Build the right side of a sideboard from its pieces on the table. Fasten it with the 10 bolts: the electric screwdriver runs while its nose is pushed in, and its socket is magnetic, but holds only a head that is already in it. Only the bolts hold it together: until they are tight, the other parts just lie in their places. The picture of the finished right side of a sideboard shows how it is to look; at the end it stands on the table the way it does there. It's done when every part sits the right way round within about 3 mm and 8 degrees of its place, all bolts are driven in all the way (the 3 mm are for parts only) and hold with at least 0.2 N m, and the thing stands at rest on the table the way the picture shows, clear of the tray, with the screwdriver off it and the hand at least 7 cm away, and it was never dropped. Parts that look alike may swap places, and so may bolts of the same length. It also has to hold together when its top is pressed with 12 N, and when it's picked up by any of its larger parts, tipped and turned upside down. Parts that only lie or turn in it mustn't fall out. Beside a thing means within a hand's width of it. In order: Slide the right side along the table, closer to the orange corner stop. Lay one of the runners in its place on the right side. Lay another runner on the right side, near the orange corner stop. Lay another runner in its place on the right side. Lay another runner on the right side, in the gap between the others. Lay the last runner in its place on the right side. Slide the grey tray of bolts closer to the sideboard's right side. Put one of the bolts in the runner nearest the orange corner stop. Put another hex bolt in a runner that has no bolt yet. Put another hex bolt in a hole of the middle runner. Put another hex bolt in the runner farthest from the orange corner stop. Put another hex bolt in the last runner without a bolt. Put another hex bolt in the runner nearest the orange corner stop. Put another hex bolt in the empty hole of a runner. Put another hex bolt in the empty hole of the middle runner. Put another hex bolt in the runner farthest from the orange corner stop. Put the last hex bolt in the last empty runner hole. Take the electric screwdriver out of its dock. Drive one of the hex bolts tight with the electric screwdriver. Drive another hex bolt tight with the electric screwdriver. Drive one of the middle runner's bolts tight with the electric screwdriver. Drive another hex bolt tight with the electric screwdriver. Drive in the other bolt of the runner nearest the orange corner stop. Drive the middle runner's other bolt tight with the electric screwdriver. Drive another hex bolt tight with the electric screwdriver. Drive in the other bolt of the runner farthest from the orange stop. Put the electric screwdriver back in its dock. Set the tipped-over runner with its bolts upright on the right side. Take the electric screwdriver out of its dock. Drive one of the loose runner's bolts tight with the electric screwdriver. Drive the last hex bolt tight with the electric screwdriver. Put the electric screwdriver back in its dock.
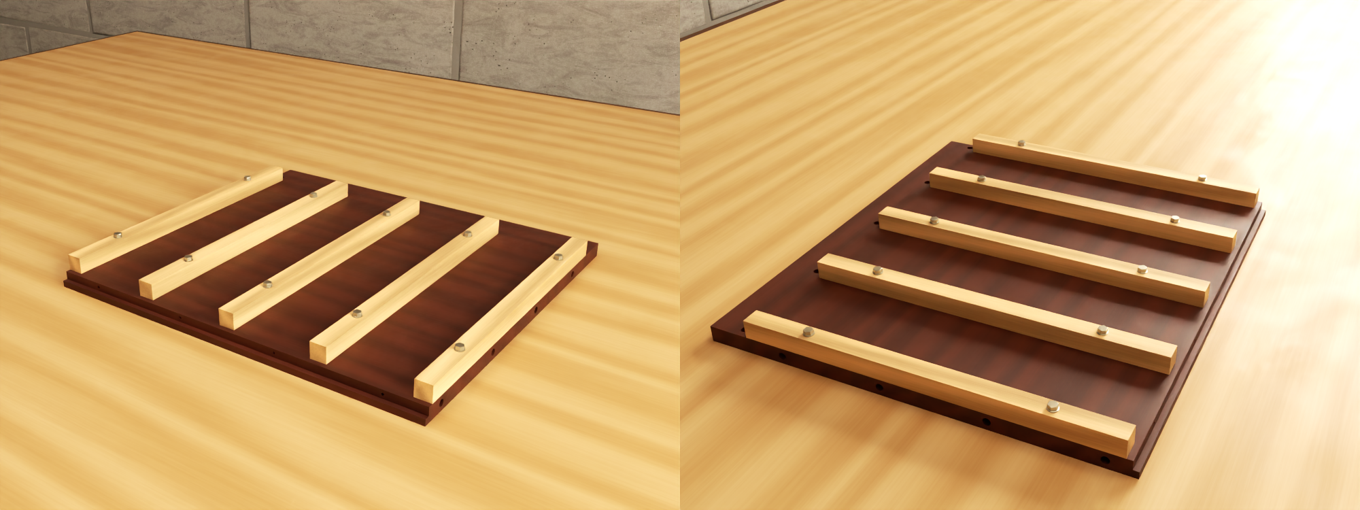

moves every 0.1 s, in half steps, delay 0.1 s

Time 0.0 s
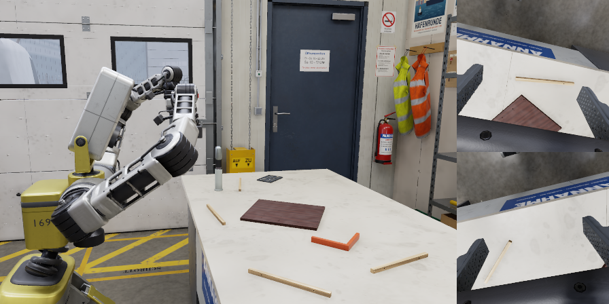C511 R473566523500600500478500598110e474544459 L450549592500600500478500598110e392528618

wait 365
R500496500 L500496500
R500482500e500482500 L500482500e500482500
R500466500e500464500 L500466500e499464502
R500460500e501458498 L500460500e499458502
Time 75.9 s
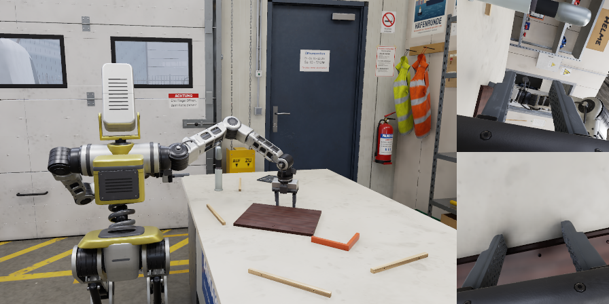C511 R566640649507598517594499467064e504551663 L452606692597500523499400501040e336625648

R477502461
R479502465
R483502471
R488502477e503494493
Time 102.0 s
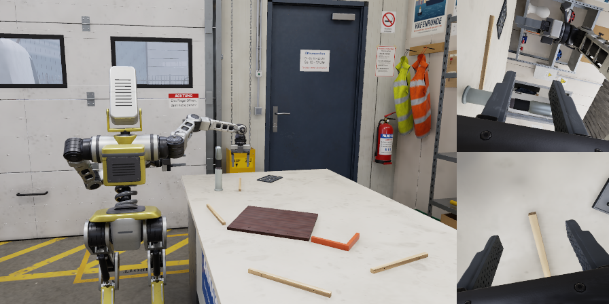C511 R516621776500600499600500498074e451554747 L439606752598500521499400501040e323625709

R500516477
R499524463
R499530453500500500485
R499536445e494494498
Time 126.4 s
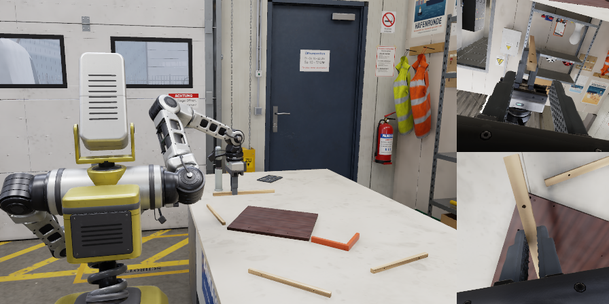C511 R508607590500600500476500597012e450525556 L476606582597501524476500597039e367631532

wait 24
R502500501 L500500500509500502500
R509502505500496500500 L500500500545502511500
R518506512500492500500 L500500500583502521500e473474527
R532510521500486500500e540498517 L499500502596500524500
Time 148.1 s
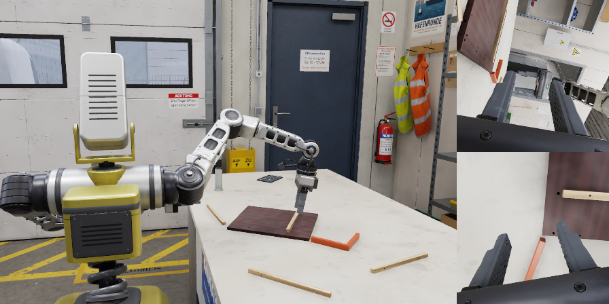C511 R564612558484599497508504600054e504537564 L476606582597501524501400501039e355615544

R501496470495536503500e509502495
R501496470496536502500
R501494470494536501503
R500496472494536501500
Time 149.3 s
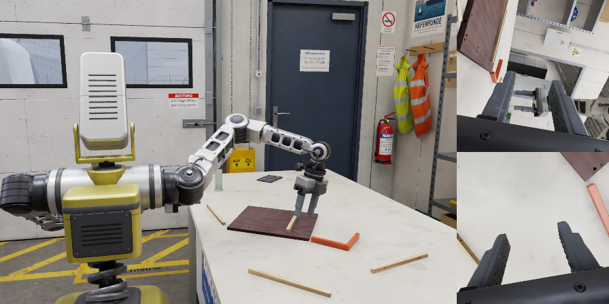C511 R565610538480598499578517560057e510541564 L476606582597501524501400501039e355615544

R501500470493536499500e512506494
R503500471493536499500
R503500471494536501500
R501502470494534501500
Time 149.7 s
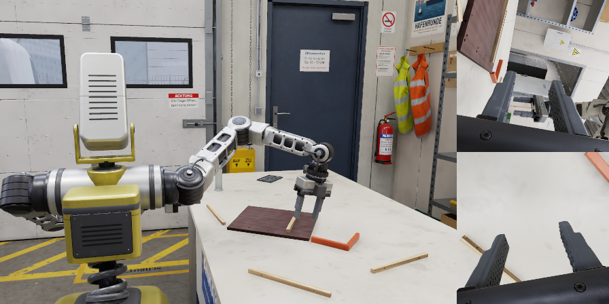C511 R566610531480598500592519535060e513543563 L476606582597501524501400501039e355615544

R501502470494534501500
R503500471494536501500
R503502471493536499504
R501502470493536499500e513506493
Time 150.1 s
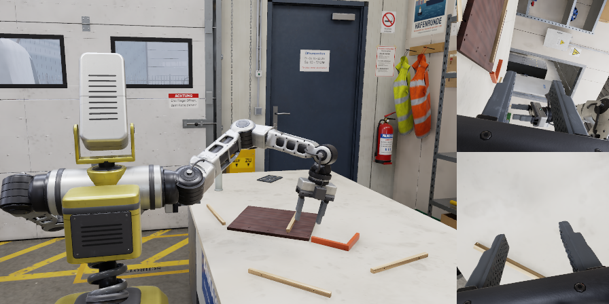C511 R566610525479598502598520508060e517545562 L476606582597501524501400501039e356615544

R501502470494536501500
R502502468494534501500
R503504471493534499500
R503504471494536498500
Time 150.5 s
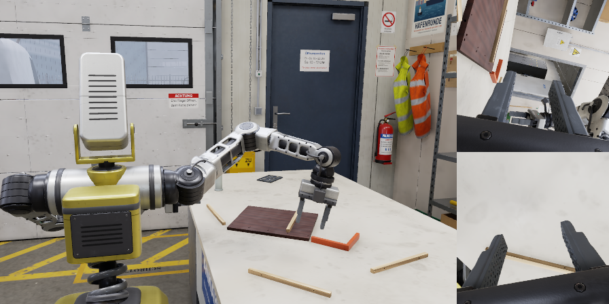C511 R566610518480598503596520480064e520547560 L476606582597501524501400501039e356615544

R501504470494536498500
R503504471494536501500
R503504471494534501503
R504506470494534498500
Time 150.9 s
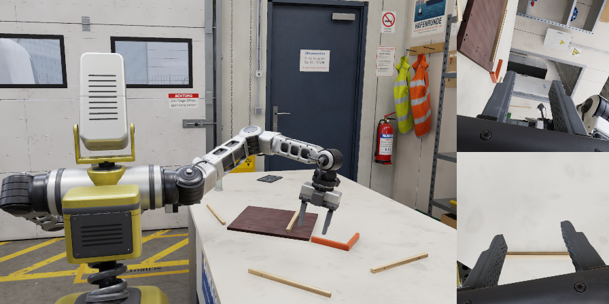C511 R567611512481598503587518453064e524550558 L476606582597501524501400501039e356615544

R503506471494536498500
R503506471494536498500e516506487
R502506468494536498500
R502506468494536498500
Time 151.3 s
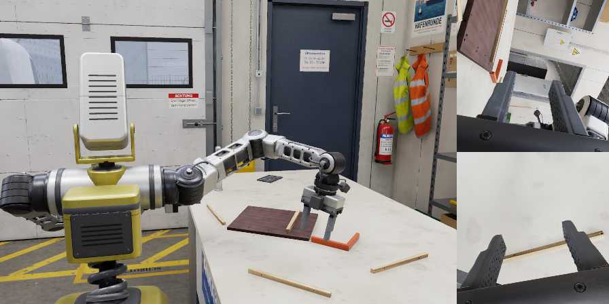C511 R567612505483599504571515431067e527553556 L476606582597501524501400501039e355615544

R502506468494536498500
R504506470496534499500
R504508470496534499504
R504508470495536496500
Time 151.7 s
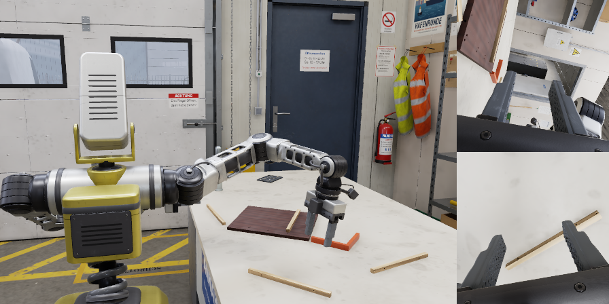C511 R568614498486599504549511413067e531555552 L476606582597501524501400501039e355615544

R504506470495536496500
R502506468494536498500
R502508468495536496500
R502508468495534496500
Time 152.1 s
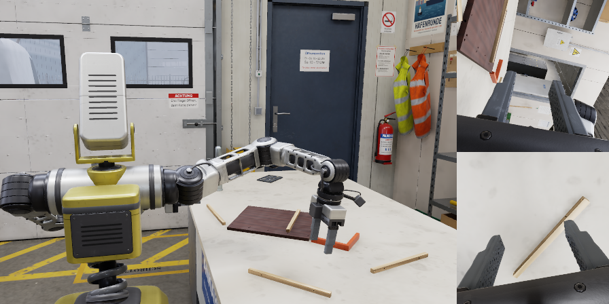C511 R569615492489599504527507404071e535558549 L476606582597501524501400501039e355615544

R502508468495534496500
R504508470495536496500
R502508468495536496504
R504508467495536496500
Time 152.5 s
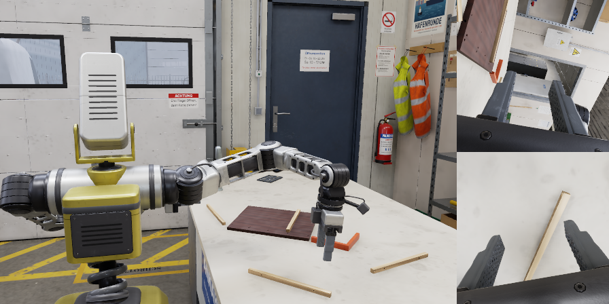C511 R569617484493600503496503400071e538561545 L476606582597501524501400501039e355615544

R504508467498536496500
R504508470498534496500
R504508470497534495500
R504508473497530495500
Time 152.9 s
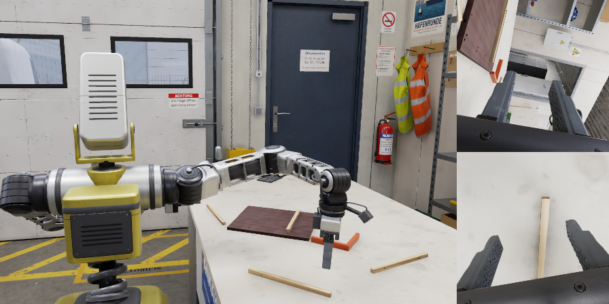C511 R570619477496600502469501405075e541564541 L476606582597501524501400501039e355615544

R502508476497526497500
R501504483497518497500
R500502490498510499500
R501502496500506500500
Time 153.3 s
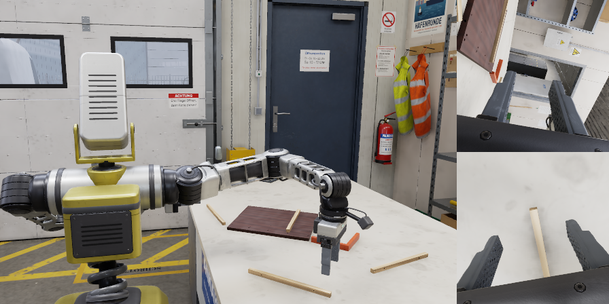C511 R571620472500600500450500413075e542565538 L476606582597501524501400501039e355615544

R501502498500502500500
hold
hold
hold
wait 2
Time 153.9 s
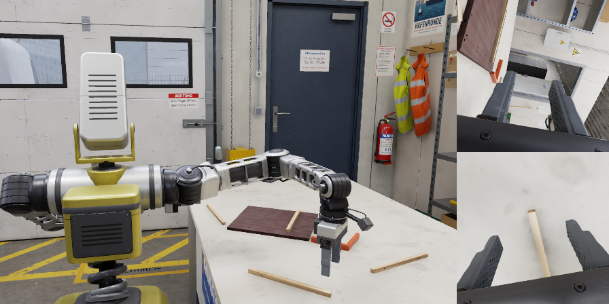C511 R571621471500600500448500414075e543566537 L476606582597501524501400501039e355615544

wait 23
R499500502
R492506507
R483514512
R471522517
R463530524500500500485
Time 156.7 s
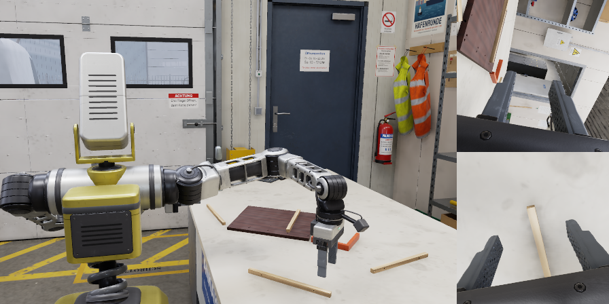C511 R568623473500600500448500414075e542565539 L476606582597501524501400501039e355615544

R456536526
R453540526500500500479
R459542526
R468540520500500500489
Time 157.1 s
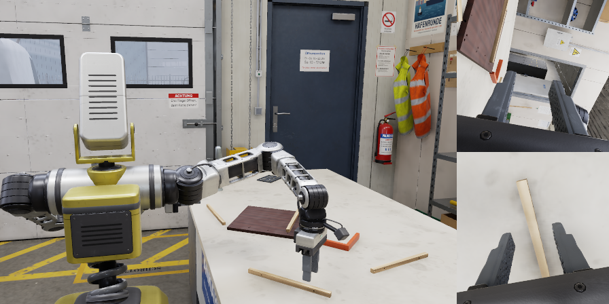C511 R558631479500600500448500414045e538561546 L476606582597501524501400501039e356615544

R479536514
R487528507
R495520503
R499512502
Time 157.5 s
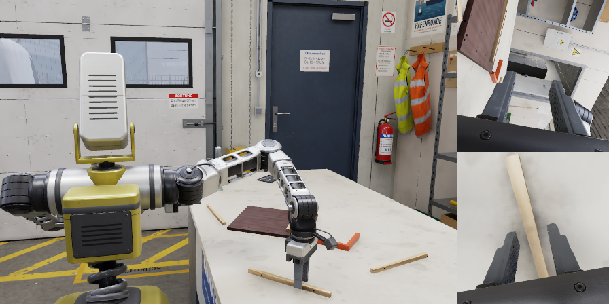C511 R554638481500600500448500414034e536560548 L476606582597501524501400501039e356615544

hold
hold
R500500500500500500466
hold
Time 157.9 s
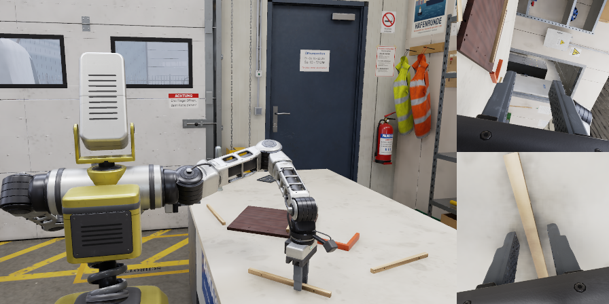C511 R554639482500600500448500414034e536560547 L476606582597501524501400501039e355615544

hold
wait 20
R500498500
R500490500
R499478502
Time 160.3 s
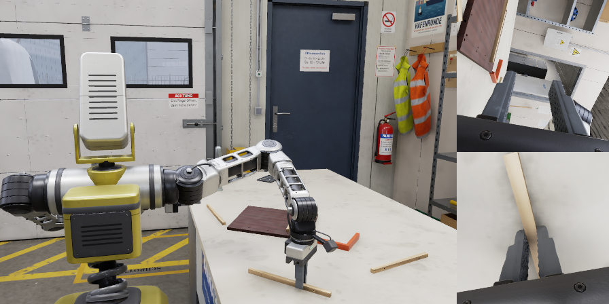C511 R554639482500600500448500414012e536560547 L476606582597501524501400501039e355615544

R499466502
R500456503502496501500
R499452507503492503500e490486510
R499456517503486503500
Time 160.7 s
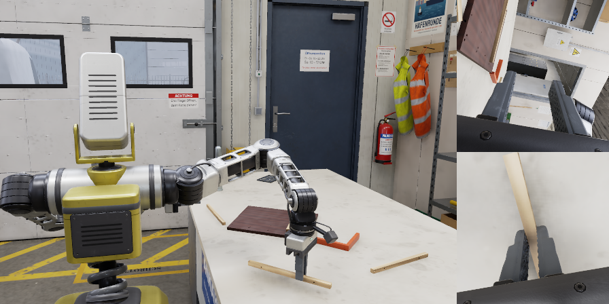C511 R554632482500600500449500414012e535559549 L476606582597501524501400501039e355615544

R497470529505478504500
R497482536505474507500
R498490540507470508500
R498494544509466508500
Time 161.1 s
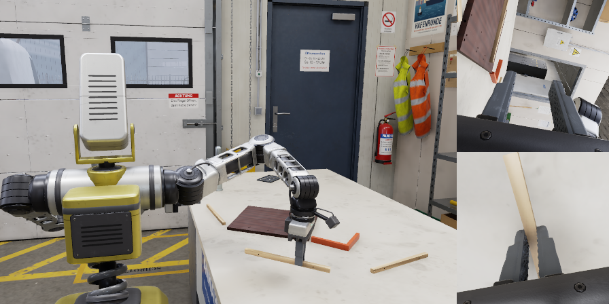C511 R554625488497600503463502407012e531556553 L476606582597501524501400501039e356615544

R495494545511464506500
R493494543509466505500
R496494543509466505500
R497494542509466505500
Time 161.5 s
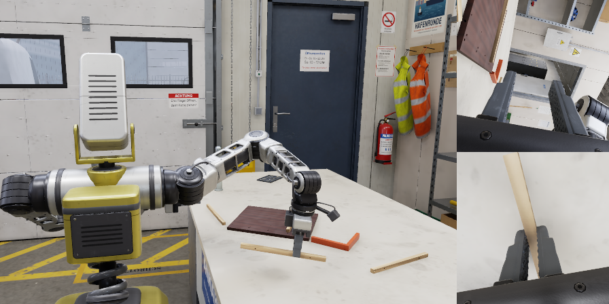C511 R553624497490599508489507401012e527553556 L476606582597501524501400501039e356615544

R496492540507466503500
R494492542507464503500
R494494542507464503500
R493494541507466503500
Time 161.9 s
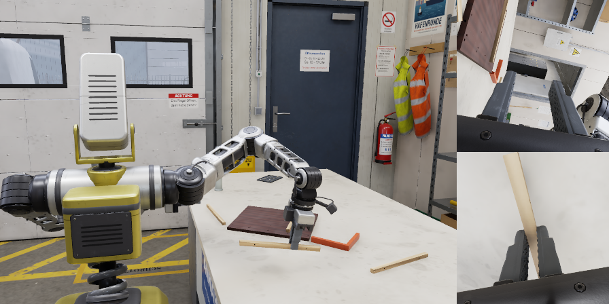C511 R552622507485598511516513402012e522550560 L476606582597501524501400501039e356615544

R493494541509466502500
R494492539509466502500
R493492538509466502500
R491494539509466502500e477480507
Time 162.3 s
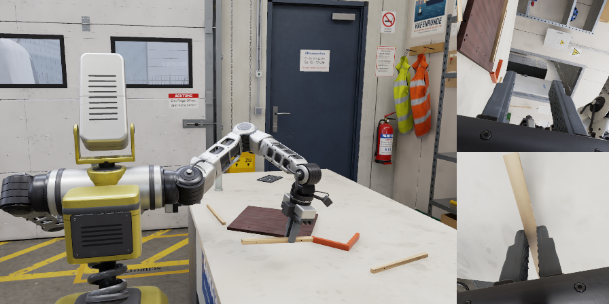C511 R550620516480597512541519411012e517547563 L476606582597501524501400501039e356615544

R491494539507464501500
R493494538507464501500
R492494535507466501500
R489494535507466501500
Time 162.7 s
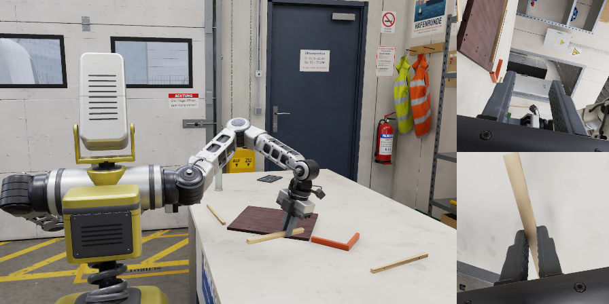C511 R549619523476596512561524424012e511544565 L476606582597501524501400501039e356615544

R488494537508466499500
R489494535508466499500
R489494535508464499500e476482501
R489492535508464499500
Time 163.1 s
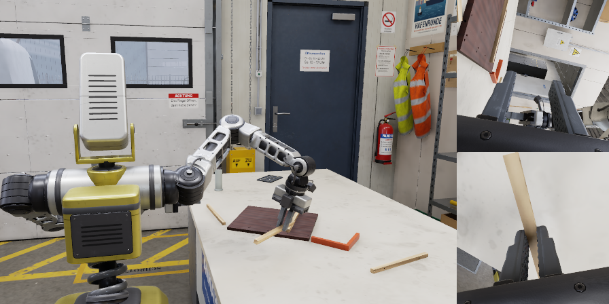C511 R546618532473596510580528447012e505541566 L476606582597501524501400501039e356615544

R487492536508466499500
R485494534508466499500
R485494531508466499500
R485494531507466498500
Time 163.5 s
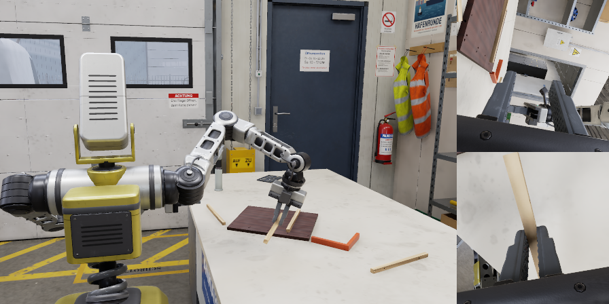C511 R543616540472595509592530473012e499538567 L476606582597501524501400501039e356615544

R486494533507464498500e472484500
R485496531507464498500
R483494530507466498500
R482494532508466496500
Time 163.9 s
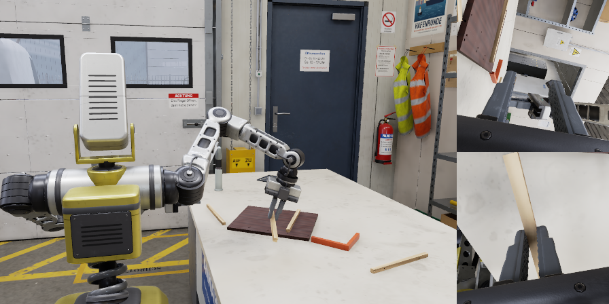C511 R540615546471596506596529498012e493535567 L476606582597501524501400501039e356615544

R482494532508466496500
R482494532507466498500
R482494532507464498500e471484494
R480494530507464495500
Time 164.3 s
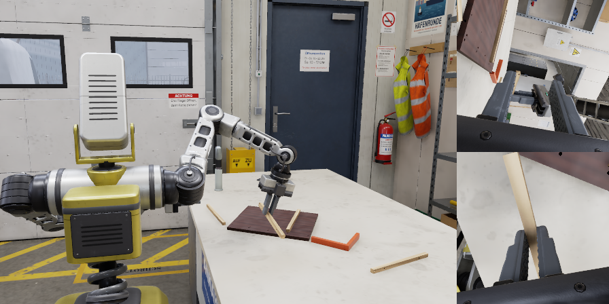C511 R536614554472596504593526528012e487533568 L476606582597501524501400501039e356615544

R479494529507466495500
R479494529507466495500
R480494528507466495500
R480494528507466495500e471488492
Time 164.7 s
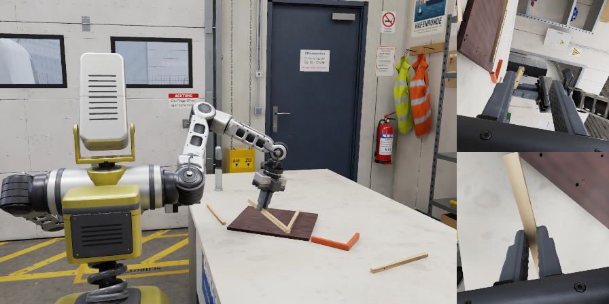C511 R531613561475597501582520553012e479531567 L476606582597501524501400501039e356615544

R479494529507466495500
R479494529507464495500
R477494528505464494500
R477494528505466494500
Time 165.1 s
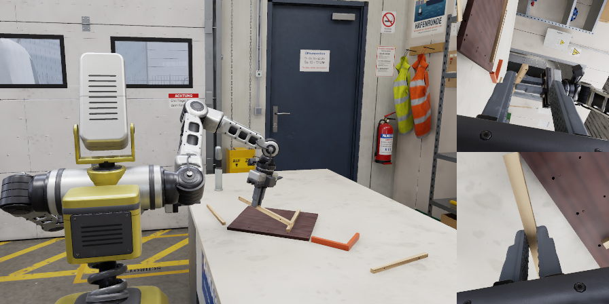C511 R527611568479598500565514575012e472529565 L476606582597501524501400501039e356615544

R477494528505466494500e472490490
R477494528505466494500
R476492527505466494500
R475494528505464494500
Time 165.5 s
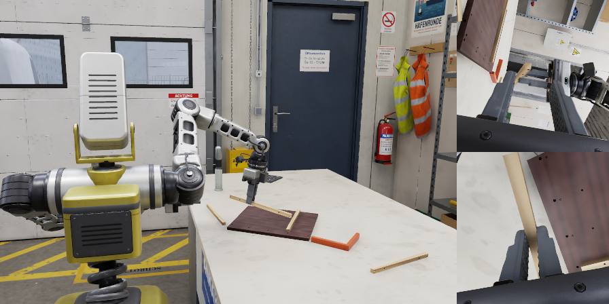C511 R522610574484599499543508590012e465527564 L476606582597501524501400501039e355615544

R475494528505464494500
R476494527505466494500e473496486
R476494527503466493500
R475494528503466493500
